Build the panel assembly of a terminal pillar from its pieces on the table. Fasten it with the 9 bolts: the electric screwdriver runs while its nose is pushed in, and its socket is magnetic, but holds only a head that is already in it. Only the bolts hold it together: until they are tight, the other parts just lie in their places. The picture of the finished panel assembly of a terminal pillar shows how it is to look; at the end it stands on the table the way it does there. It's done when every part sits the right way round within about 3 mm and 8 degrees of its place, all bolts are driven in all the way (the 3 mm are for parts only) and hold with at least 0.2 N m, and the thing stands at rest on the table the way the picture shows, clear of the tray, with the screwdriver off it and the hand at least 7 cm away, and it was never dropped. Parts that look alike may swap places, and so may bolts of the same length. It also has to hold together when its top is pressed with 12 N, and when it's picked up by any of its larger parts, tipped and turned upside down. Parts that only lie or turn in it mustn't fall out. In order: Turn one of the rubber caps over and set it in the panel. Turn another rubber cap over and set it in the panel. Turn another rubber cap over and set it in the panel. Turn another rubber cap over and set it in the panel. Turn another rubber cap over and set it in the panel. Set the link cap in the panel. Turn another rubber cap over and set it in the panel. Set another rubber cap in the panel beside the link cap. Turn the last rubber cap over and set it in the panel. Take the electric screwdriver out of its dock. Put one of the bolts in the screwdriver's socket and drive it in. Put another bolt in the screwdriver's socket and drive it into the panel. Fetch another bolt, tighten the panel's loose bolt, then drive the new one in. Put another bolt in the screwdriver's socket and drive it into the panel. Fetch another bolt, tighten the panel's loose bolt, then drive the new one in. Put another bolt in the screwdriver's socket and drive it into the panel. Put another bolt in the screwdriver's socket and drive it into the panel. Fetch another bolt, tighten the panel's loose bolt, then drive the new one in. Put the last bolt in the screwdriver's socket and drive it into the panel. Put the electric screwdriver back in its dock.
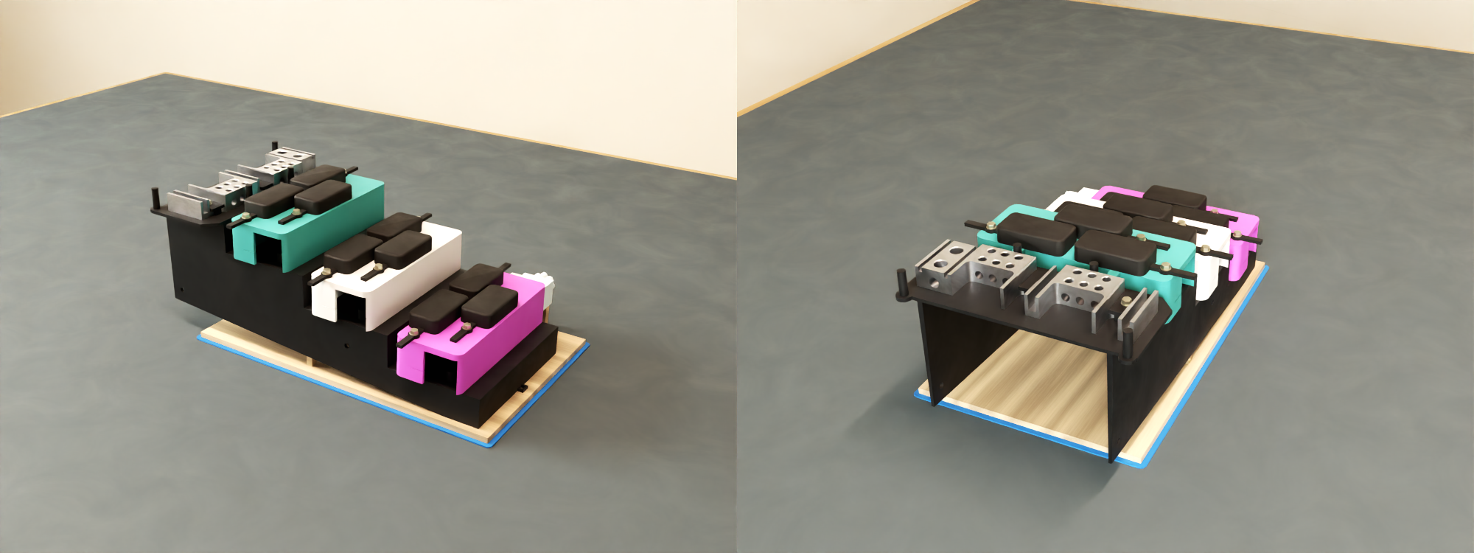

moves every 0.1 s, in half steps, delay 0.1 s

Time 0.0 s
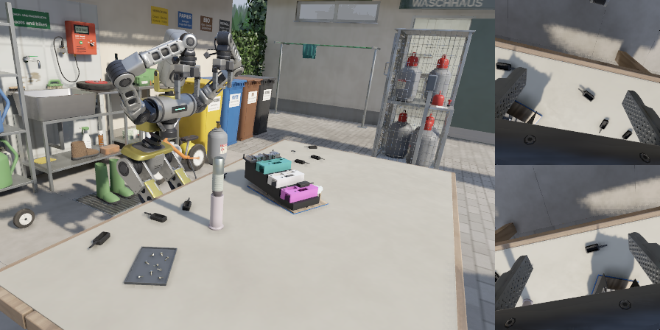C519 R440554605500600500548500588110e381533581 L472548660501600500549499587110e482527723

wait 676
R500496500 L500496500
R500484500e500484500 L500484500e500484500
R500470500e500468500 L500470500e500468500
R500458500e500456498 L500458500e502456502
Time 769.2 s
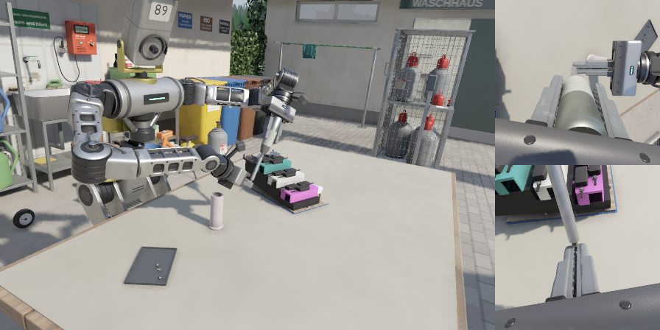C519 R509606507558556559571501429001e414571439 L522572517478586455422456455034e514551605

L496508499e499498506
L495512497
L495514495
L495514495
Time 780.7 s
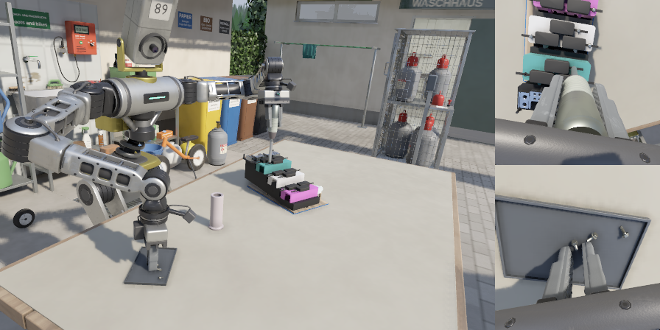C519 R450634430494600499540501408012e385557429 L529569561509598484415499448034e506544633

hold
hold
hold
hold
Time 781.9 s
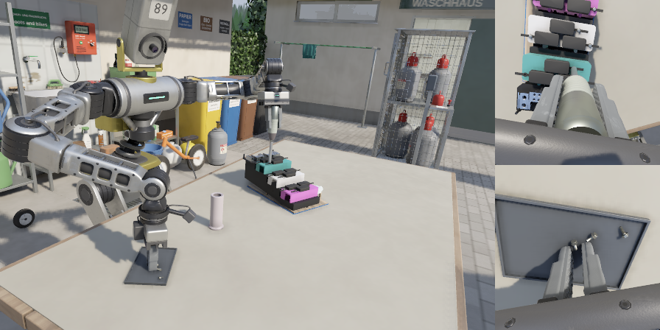C519 R450634430494600499541501409004e385557429 L529570561509598484415499448034e506545634

L500512500
L500514500
L502514498
L502514498
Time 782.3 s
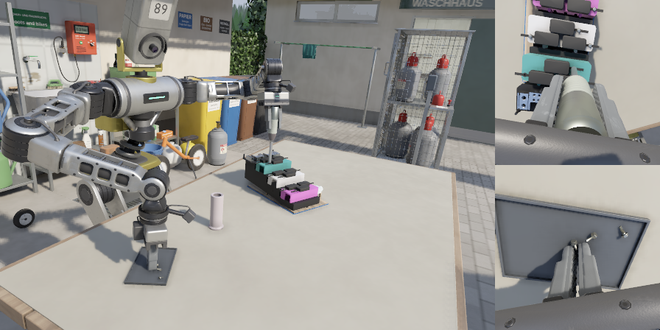C519 R450634430494600499541501409005e385557429 L529571561509598483415499448034e506545634

R502500500
R502500502 L500514500
R505498503
R507498503
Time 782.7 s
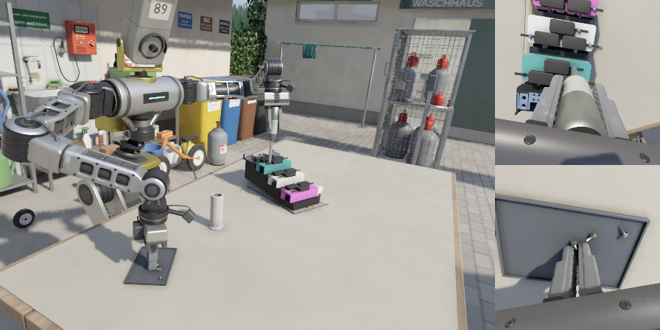C519 R450634430494600499541501409005e385557429 L529571561509598484415499448034e506545634

R509500502 L502512498
R507502503 L502510498
R502504502 L502508500
L500504500
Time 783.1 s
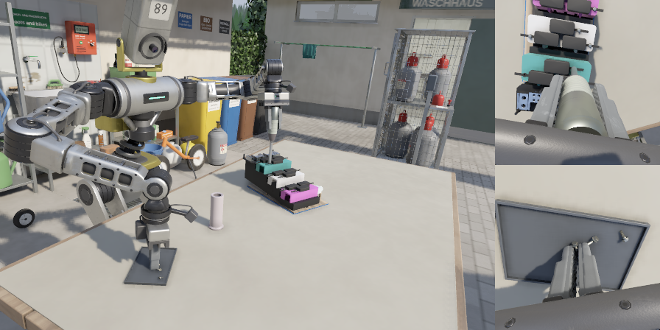C519 R451634430494600499541501409005e386558430 L529571561509598484415499448034e506545634

L500500500
L500500500
L500502500
R500504502500500500495
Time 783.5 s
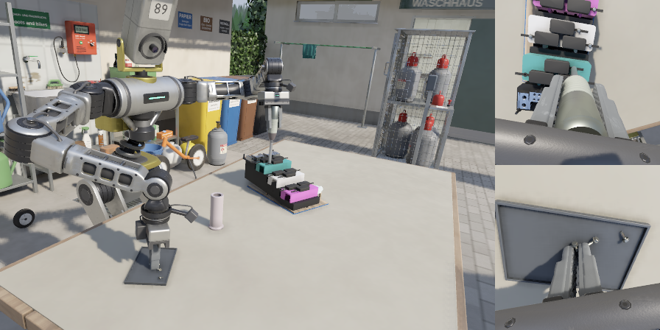C519 R451634430494600499541501409005e386558430 L529570561509598484415499448034e506545634

hold
hold
R500504500
hold
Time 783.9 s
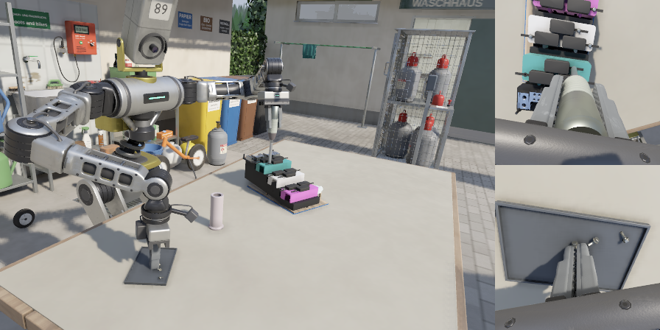C519 R452634431495600499541501409001e386558430 L529570561509598484415499448034e506545634

hold
hold
hold
hold
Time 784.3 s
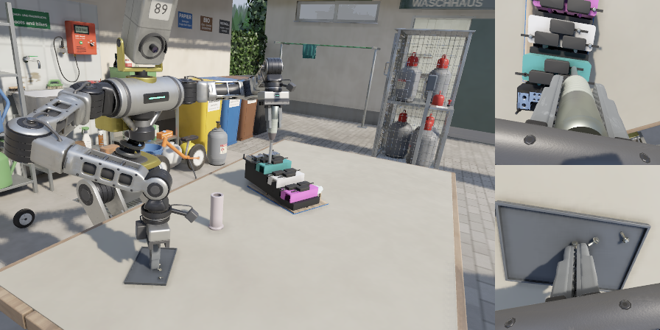C519 R452634431495600499541501409001e386558430 L529570561509598483415499448034e506545634

hold
hold
hold
hold
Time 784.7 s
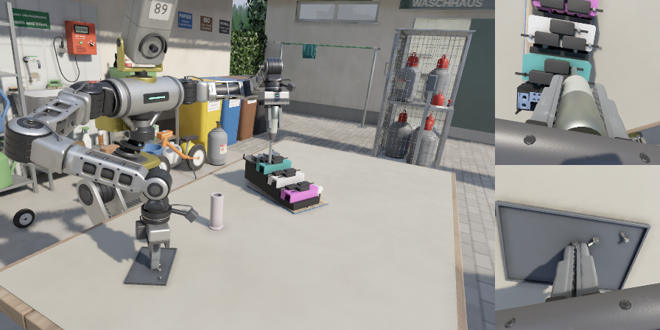C519 R452634431495600499541501409001e386558430 L529570561509598483415499448034e506545634

hold
hold
hold
hold
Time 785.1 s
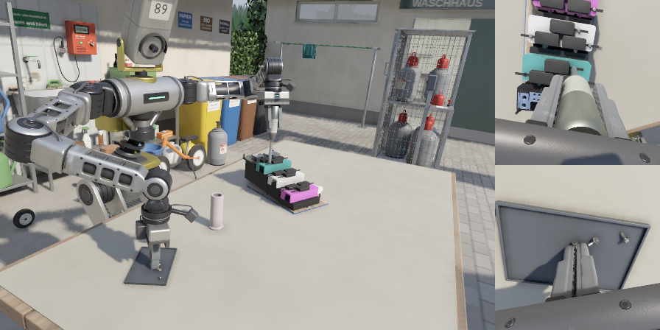C519 R452634431495600499541501409001e386558430 L529570561509598483415499448034e506545634

hold
hold
hold
hold
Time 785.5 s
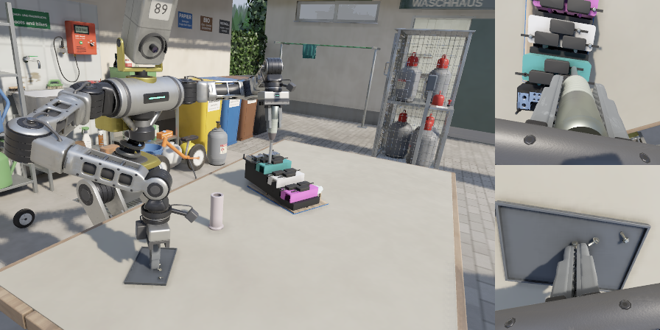C519 R452634431495600499541501409001e386558430 L529570561509598483415499448034e506545634

hold
hold
hold
hold
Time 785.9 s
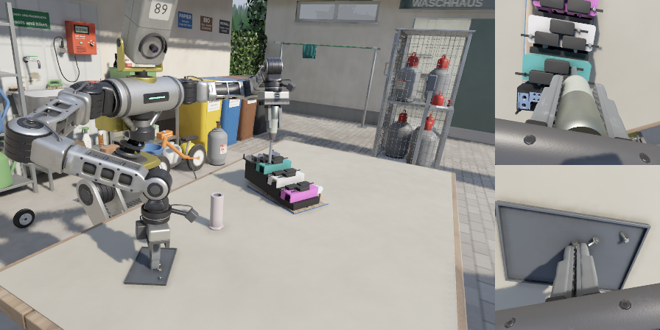C519 R452634431495600499541501409001e386558430 L529570561509598483415499448034e506545634

hold
hold
hold
hold
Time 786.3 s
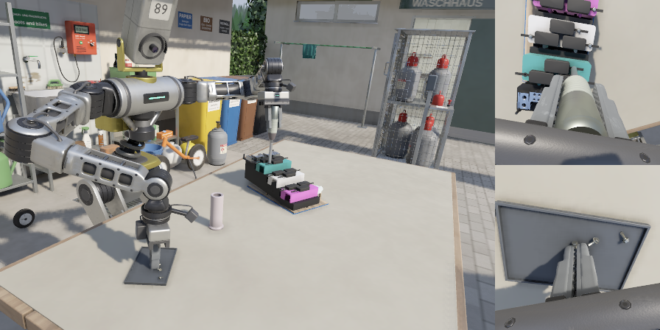C519 R452634431495600499541501409001e386558430 L529570561509598483415499448034e506545634

hold
hold
hold
hold
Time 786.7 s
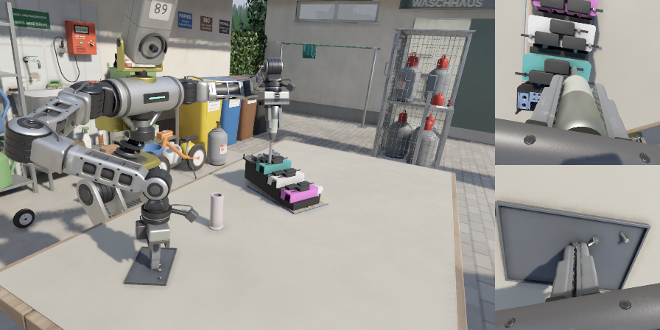C519 R452634431495600499541501409001e386558430 L529570561509598483415499448034e506545634

hold
hold
hold
hold
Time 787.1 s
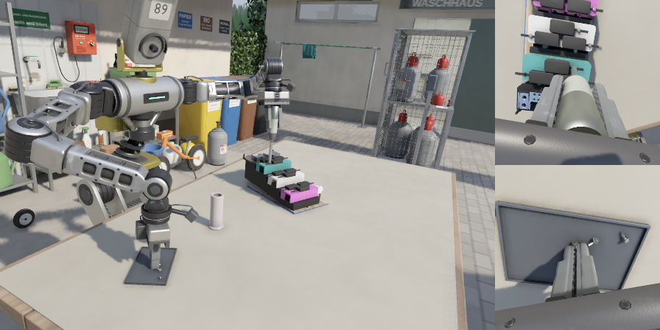C519 R452634431495600499541501409001e386558430 L529570561509598483415499448034e506545634

hold
hold
hold
hold
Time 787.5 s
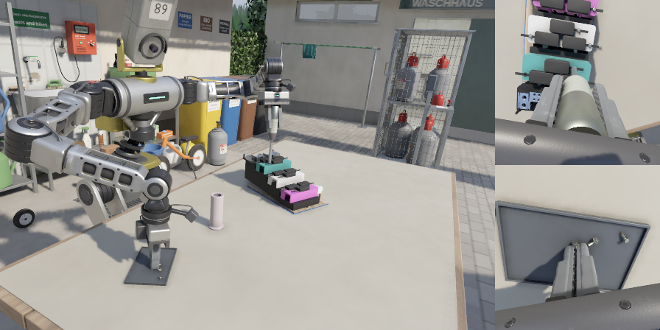C519 R452634431495600499541501409001e386558430 L529570561509598483415499448034e506545634

hold
hold
hold
hold
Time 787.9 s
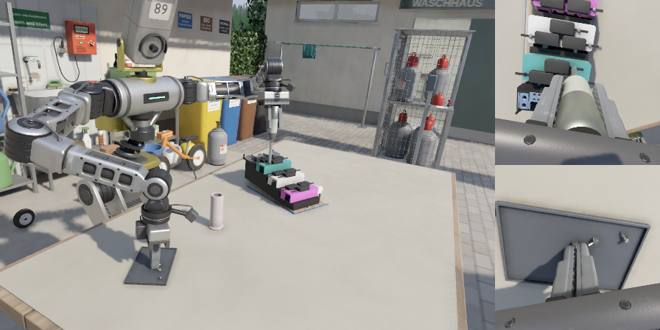C519 R452634431495600499541501409001e386558430 L529570561509598483415499448034e506545634

hold
hold
hold
hold
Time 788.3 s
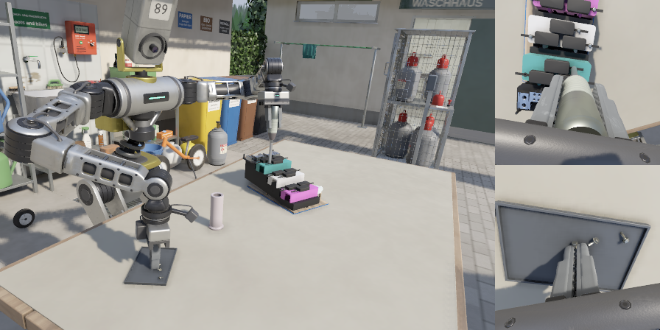C519 R452634431495600499541501409001e386558430 L529570561509598483415499448034e506545634

hold
hold
hold
hold
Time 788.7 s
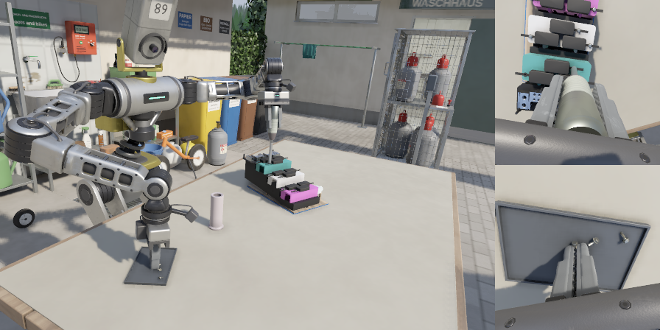C519 R452634431495600499541501409001e386558430 L529570561509598483415499448034e506545634

hold
hold
R500498500 L500500498
R500492502 L500494498
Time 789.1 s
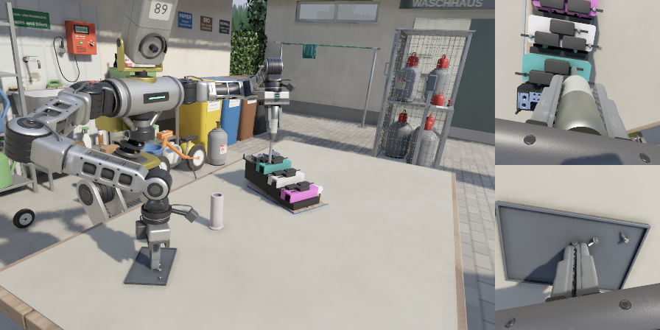C519 R452634431495600499541501409001e386558430 L529570561509598483415499448034e506545634

R506478509502498498500 L500488500
R513466518505496495500 L500484500
R524456530509496492500 L500482498
R534450543512494488500e504482497 L501486494
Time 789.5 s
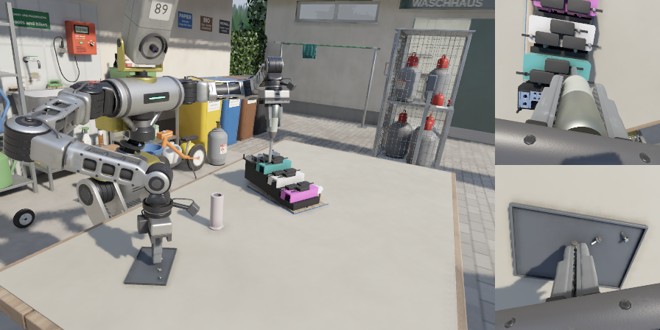C519 R453630433496600500542502409001e385556429 L529569561509598484415499448034e506544633

R543446555515492483500 L499486486496500503500e504494489
R546444565517492483500 L498486476493500507500
R551446568517492481500 L496486458490500510500
R557452567518492478500 L495492438486500515500
